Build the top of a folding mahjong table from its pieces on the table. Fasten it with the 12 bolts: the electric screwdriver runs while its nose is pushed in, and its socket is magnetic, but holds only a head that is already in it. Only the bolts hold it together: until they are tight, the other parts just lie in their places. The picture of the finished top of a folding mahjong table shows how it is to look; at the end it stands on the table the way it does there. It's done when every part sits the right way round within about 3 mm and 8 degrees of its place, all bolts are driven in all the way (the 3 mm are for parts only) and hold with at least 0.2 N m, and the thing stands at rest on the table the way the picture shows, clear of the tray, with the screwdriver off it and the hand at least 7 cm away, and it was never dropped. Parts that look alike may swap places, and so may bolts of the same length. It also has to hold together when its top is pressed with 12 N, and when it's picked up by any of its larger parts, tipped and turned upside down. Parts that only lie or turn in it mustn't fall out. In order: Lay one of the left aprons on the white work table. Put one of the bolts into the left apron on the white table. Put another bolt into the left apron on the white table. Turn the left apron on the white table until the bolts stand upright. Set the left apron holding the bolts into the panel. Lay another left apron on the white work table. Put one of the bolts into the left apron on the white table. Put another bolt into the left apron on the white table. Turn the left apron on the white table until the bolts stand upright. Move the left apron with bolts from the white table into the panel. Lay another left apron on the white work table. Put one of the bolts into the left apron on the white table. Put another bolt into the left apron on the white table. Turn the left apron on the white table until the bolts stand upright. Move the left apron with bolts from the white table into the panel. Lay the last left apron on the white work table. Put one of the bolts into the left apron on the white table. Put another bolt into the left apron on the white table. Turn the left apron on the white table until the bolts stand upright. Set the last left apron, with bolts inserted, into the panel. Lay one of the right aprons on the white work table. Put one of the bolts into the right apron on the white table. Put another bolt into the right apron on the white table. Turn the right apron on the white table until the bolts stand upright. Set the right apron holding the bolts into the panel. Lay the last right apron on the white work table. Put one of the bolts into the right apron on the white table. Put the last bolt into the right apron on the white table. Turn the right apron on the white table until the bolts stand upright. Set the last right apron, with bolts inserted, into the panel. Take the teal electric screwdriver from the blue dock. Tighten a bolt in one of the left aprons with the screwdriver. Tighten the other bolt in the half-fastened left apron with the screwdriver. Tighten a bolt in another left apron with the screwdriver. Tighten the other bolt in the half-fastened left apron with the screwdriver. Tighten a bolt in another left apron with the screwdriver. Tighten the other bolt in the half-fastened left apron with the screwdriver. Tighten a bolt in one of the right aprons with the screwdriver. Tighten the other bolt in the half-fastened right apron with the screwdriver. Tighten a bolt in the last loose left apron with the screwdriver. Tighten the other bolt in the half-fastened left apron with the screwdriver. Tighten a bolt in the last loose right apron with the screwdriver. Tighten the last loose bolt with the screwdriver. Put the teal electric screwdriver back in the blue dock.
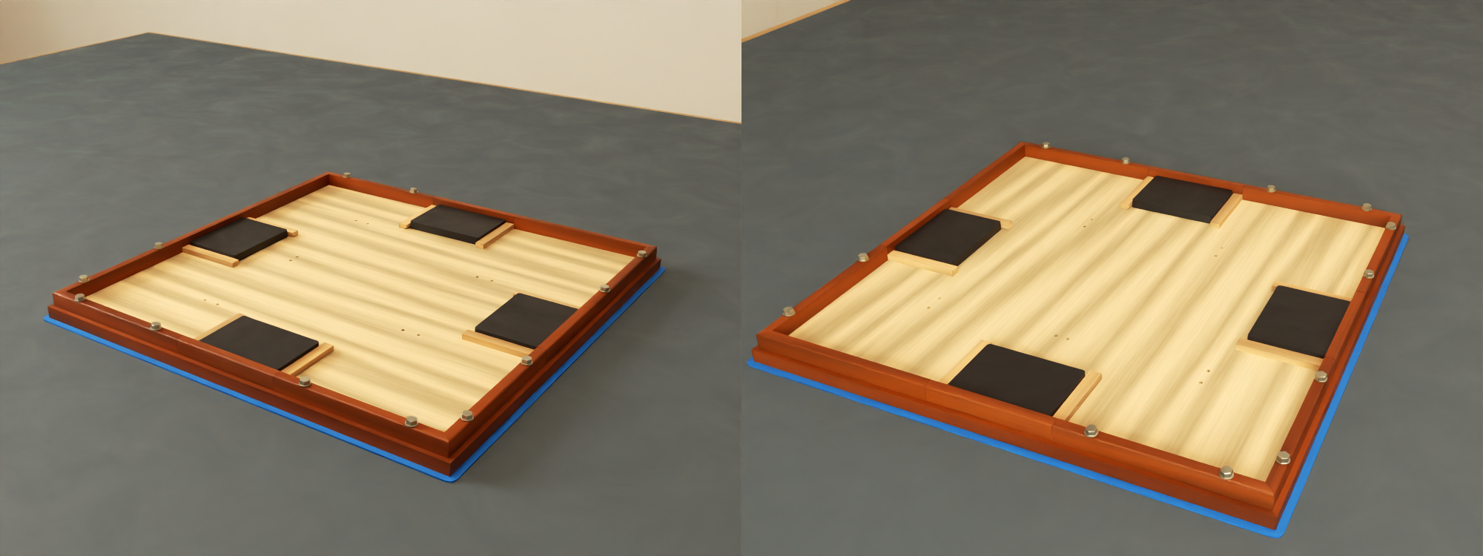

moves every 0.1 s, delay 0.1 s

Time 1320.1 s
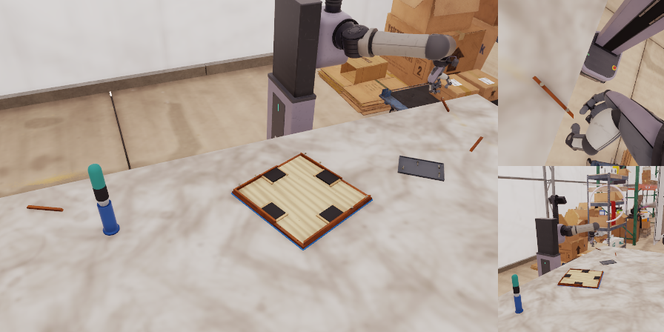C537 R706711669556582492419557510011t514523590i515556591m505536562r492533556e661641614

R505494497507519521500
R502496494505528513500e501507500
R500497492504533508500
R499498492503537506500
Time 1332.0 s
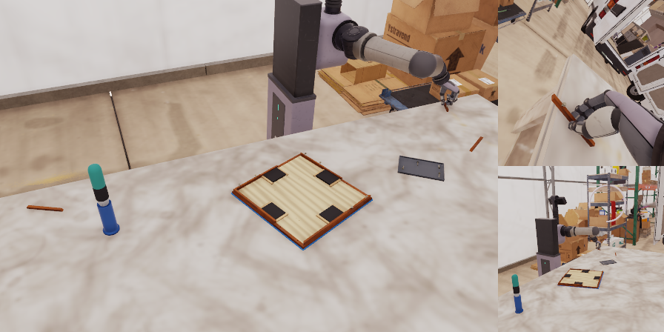C537 R705719655498600501600502494003t513532605i520547606m505546606r492534554e645649594

R500491501r500500498
R500494501m500495498r500500498
Rr500500498
Rr500500498
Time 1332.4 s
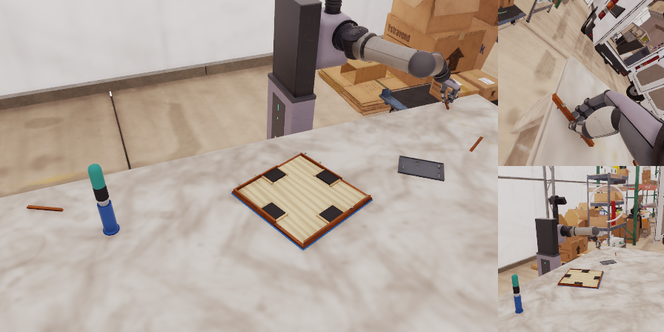C537 R705716655499600501600502494002t513532605i520547605m506546606r492534551e644649594

Rt500508498r500501498
hold
hold
Rt500509497r499501499
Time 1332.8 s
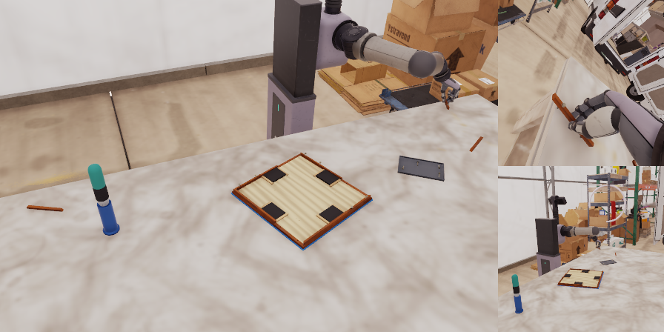C537 R705716655499600501600502494002t513531605i520547605m506546606r492535549e644649594

hold
hold
hold
hold
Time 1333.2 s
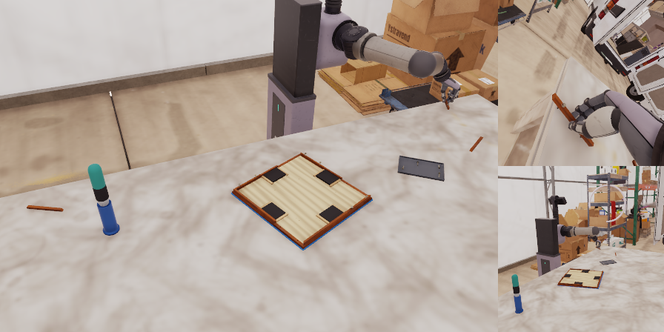C537 R705716655499600501600502494002t513532605i520547605m506546606r491535548e644649594

hold
hold
hold
hold
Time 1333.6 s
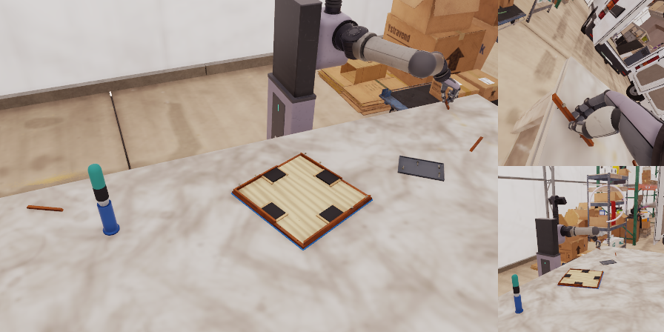C537 R705716655499600501600502494002t513532605i520547605m506546606r491535548e644649594

hold
hold
hold
Rt500508497m499494497
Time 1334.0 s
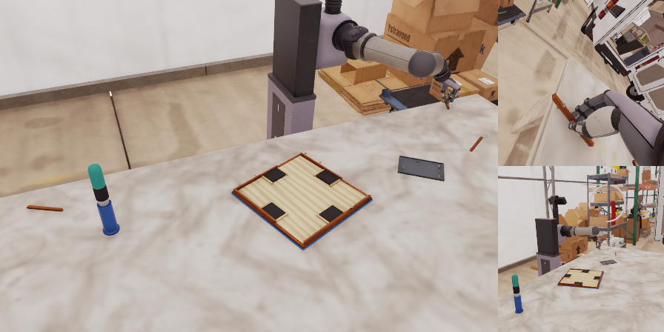C537 R705716655499600501600502494002t513532605i520547605m506546606r491535548e644649594

hold
hold
hold
Ri500497499
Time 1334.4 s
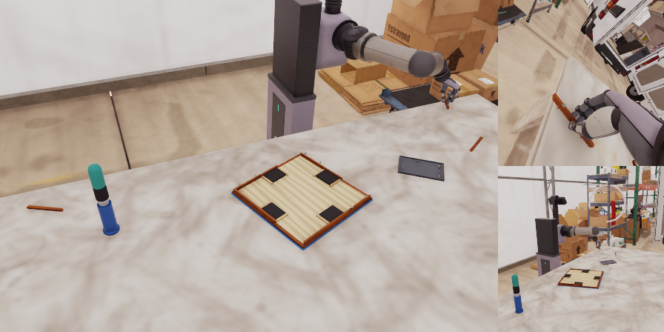C537 R705716655499600501600502494002t513531605i520547605m505545605r491535548e644649594

Rm500495498
hold
hold
hold
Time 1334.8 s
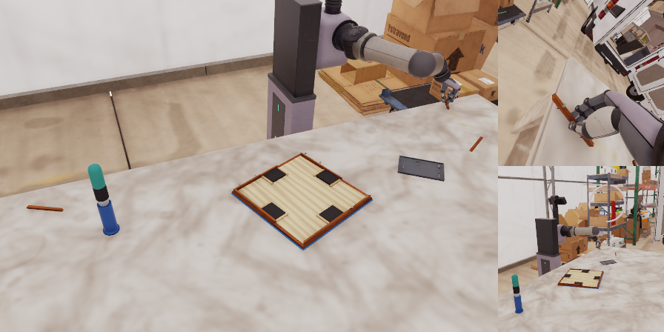C537 R705716655499600501600502494002t513531605i520547605m506545606r491535548e644649594

hold
R499497500m499495497
R499491500
R499482500
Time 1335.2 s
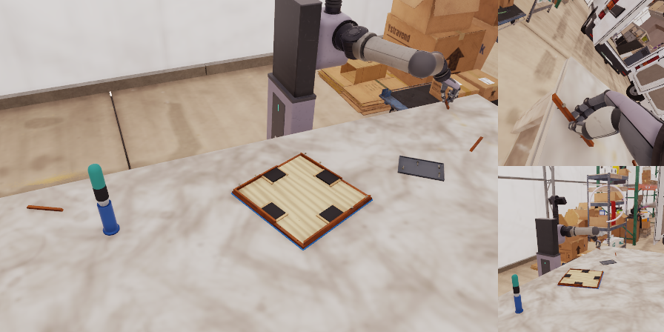C537 R705716655498600501600502494002t513531605i520547605m505545605r491535548e644649594

R499467500
R499458495500502500500
R498460483500507500500
R498471468500514500500
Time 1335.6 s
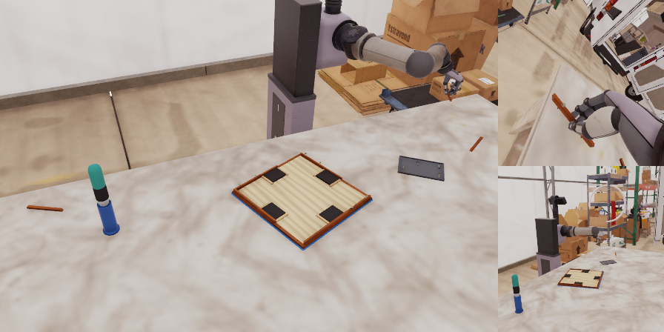C537 R705705654499600501600501493002t513531605i520547605m505545605r491535548e642648592

R498484454500520500500
R497493445499524500500
R496497440499526500500
R494499438499526500500
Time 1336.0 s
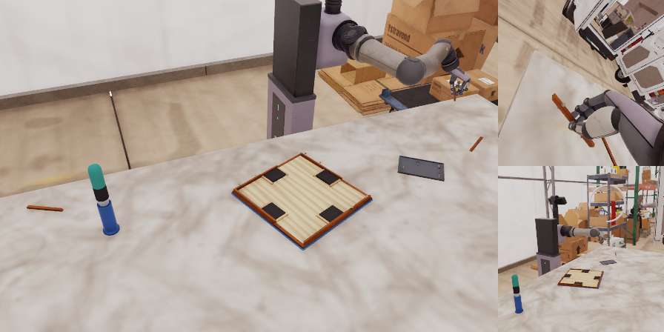C537 R704699635499600501594501466002t513531605i520547605m505545605r491535548e632653586

R489499439500525500500e469518488
R483499441500525500500
R477499443499524500500
R475498444499523500500
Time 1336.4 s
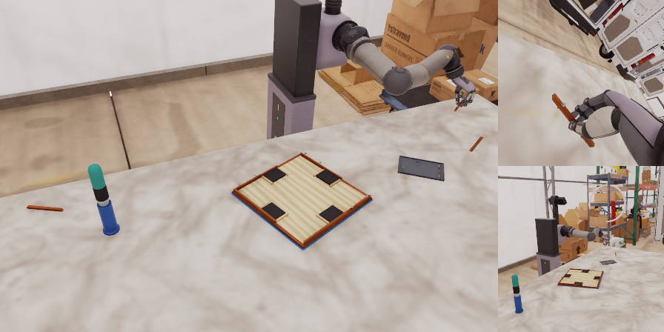C537 R700699617500600502582502442002t513531605i520547605m505545605r491535548e623658582

R473499444499523500500
R472500445499523500500i499496499
R469500446499523500500e466519500
R465500448500523501500
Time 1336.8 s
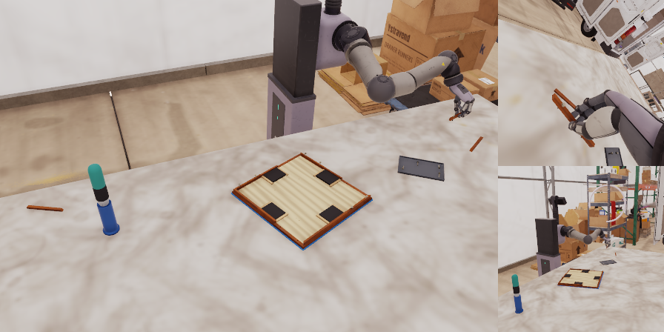C537 R690699595500600501560501420002t513531605i520546605m505545605r491535548e608666580

R461500452500524501500
R457500455500524501500
R455500457499525500500e463500503
R454499457499525500500e462487501
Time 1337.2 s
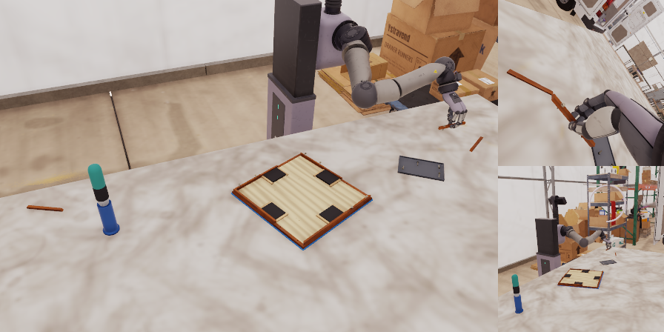C537 R676699578500600502535502406002t512531605i520546605m505545605r491535548e595671581

R454499456499525500500e464477501
R456499455499525501500e468475501
R460499451500525501500e476479502
R464499449500526500500
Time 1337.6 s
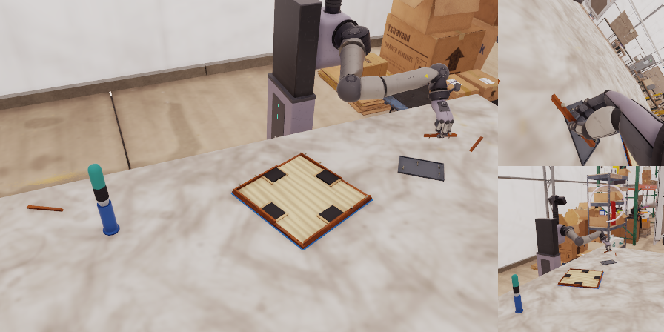C537 R661699562500600502505502400002t512531605i520546605m505545605r491535548e584663581

R467499447500526500500e491484500
R468500447499527500500
R468499448499526501500
R469499448499526500500
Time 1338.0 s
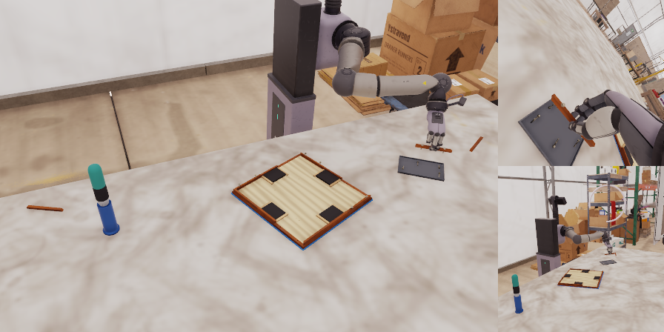C537 R650699543501600502474502404002t512531605i520546605m505545605r491535548e581659581

R469499447499526500500
R470499446499526500500
R472499446499526501500
R474499448499525501500
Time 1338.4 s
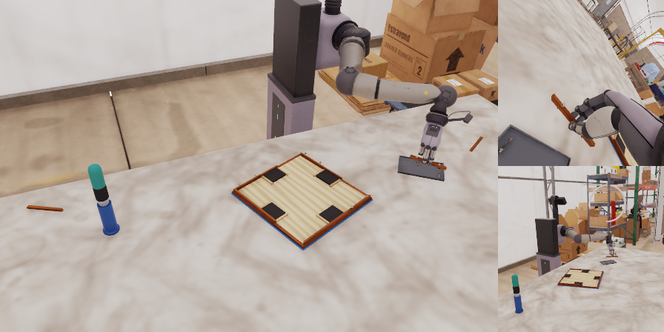C537 R641699526501600501448502414002t512531605i520546605m505545605r491535548e584658580

R477499455499521500500
R481499463499517500500m500496498
R487499474499512500500
R492499483499508501500
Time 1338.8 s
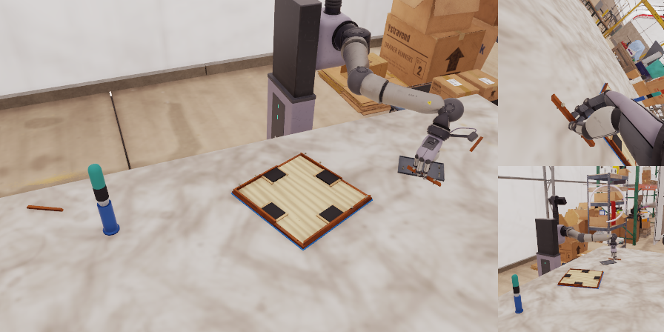C537 R634699510501600501429502430002t512531605i520546605m505545605r491535548e593657579

hold
hold
hold
R500499501
hold
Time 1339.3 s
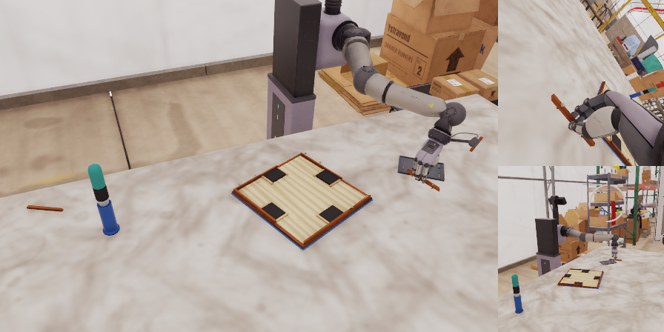C537 R632700507501600500425501434002t512531605i520546605m505545605r491535548e598656578

hold
B497500500
B490500500
B480500500
B470500500
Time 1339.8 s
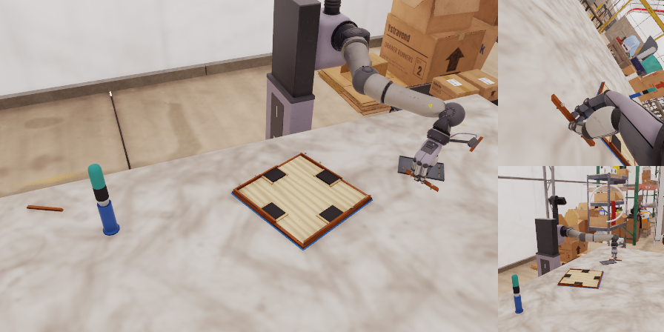C537 R629700505500600500425500434002t512531605i520546605m505545605r491535548e594656577

B462500500
B454500500
B447500500
B440500500
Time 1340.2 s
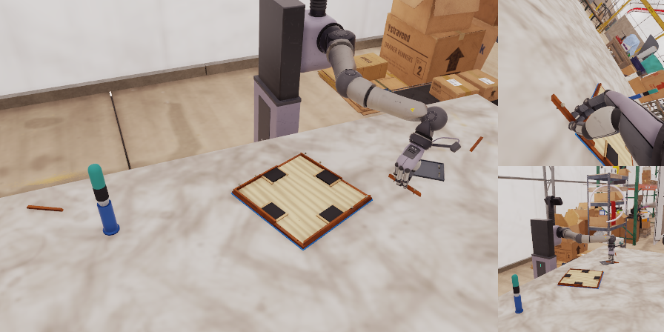C537 R614700499500600500425501434002t512531605i520546605m505545605r491535548e582656572

B435500500
B432500500
B430499500
B429499499
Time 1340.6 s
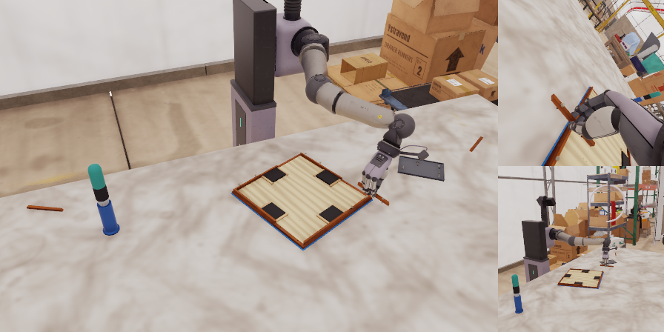C537 R589700489501600500425501434002t512531605i520546605m505545605r491535548e557656562

B428500499
B430500500
R500498502 B433500500
B437500500
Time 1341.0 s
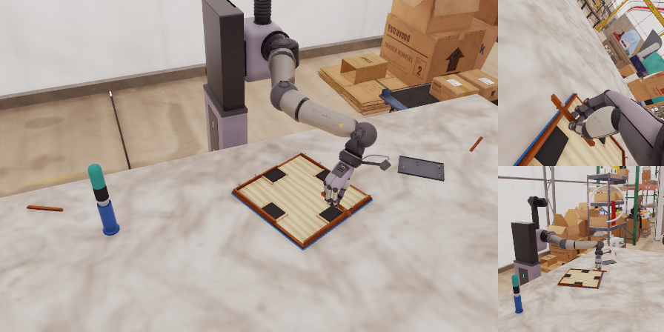C537 R557699477501600500425501434002t512531605i520546605m505545605r491535548e523656548

Rt500508498 B443500500
Ri499496499 B449500500
B457500500
R501499502500500500500 B465500500
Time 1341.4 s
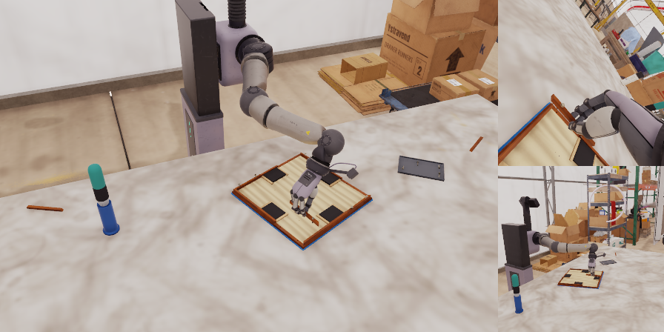C537 R537700468501600501425501434002t512531605i520546605m505545605r491535548e502656540

Ri499496498 B474500500
B483500500
B492500500
hold
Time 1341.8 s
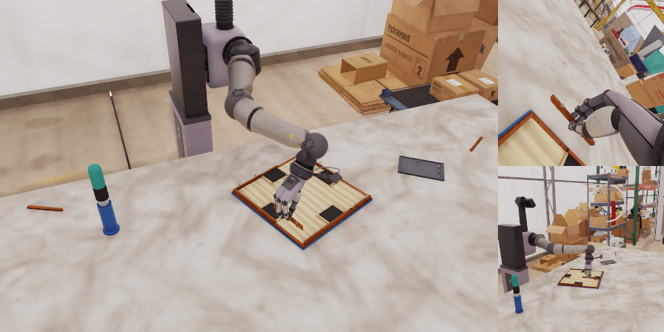C537 R529700466501600501425501434002t512531605i520546605m505545605r491535548e495656538

Rt501509497
hold
hold
hold
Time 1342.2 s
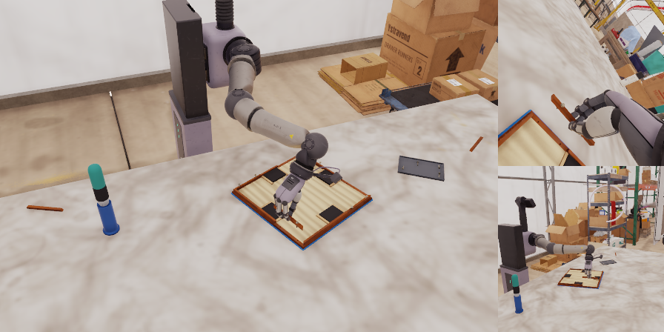C537 R530700466501600501425501434002t512531605i520546605m505545605r491535548e495656537

hold
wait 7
R500500502
R499504503
R498510505
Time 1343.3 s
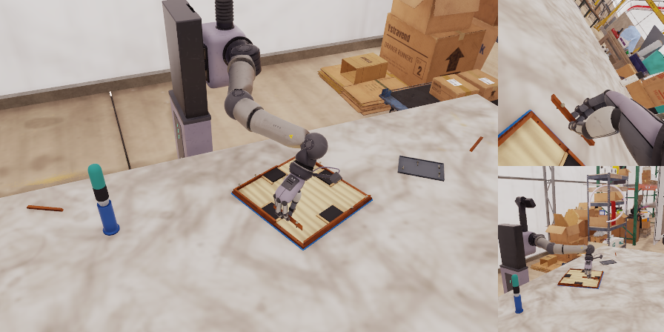C537 R529700466501600501425501434002t512531605i520546605m505545605r491535548e494656537

R497518507
R496523508
R496522506
R498517504
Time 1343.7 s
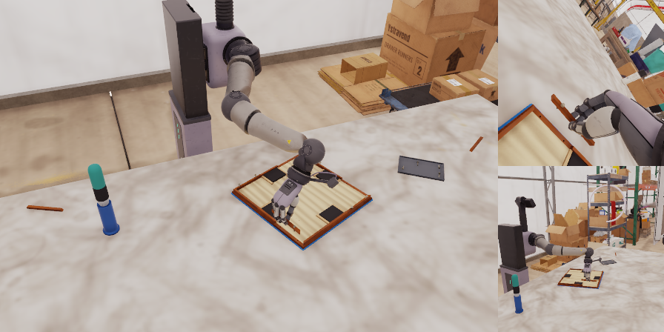C537 R528706468501600501425501434002t512531605i520546605m505545605r491535548e492658538

R500511503
R501506502
hold
R500500501
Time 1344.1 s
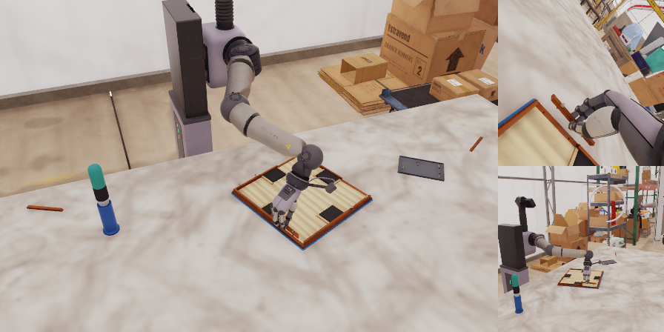C537 R528710468501600501425501434002t512531605i520546605m505545605r491535548e492659538

hold
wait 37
R502500501499500499500
R504502500498500498500
R506504500497500497500
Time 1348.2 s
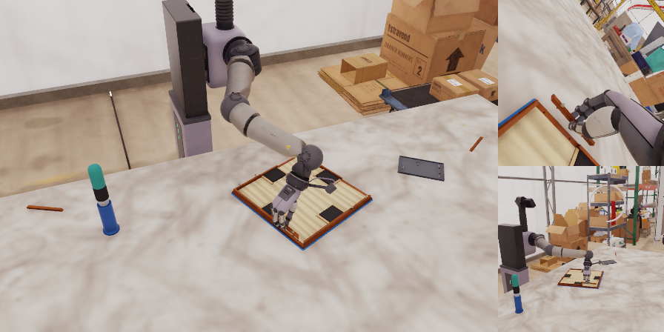C537 R528711468502600500425501434002t512531605i520546605m505545605r491535548e492659538

R507505499496500497500
R507504500496499497500
R505503500
R503502500
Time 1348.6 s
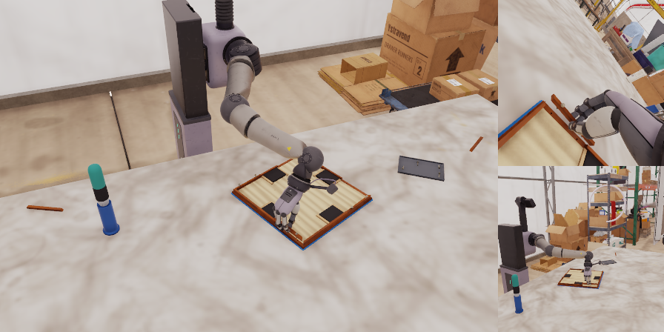C537 R531713467505600496425501433002t512531605i520546605m505545605r491535548e491660538

R501503500
R501504501
R500504501
R500503502
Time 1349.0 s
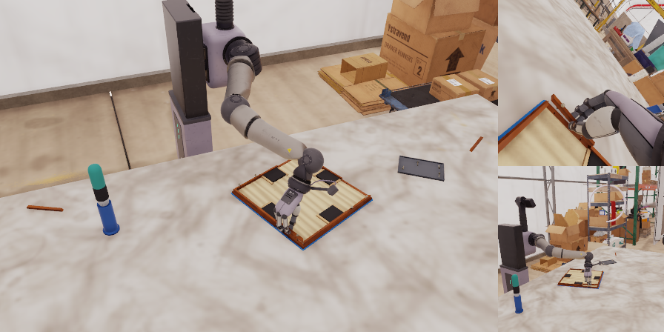C537 R531714467505600496426501433002t512531605i520546605m505545605r491535548e492661538

R500502502
R500502502
R500502501501500501500
R500502501502500502500
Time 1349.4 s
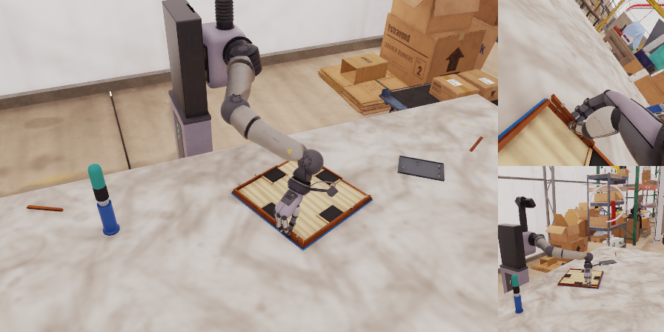C537 R531715467505600496426501433002t512531605i520546605m505545605r491535548e492661538

R501501501503500503500
R501501501503500503500
R501501501
hold
